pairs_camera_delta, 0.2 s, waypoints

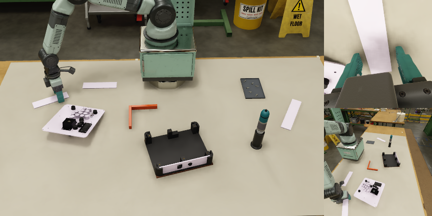R -497 -61 1714, 0 72 70, -46 -62 63, 65. Camera 1168, 0 -72 -70

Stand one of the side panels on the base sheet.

position x=+0 y=+1 z=+1 rotation rx=+0.0 ry=+0.3 rz=+0.3 grip=-29
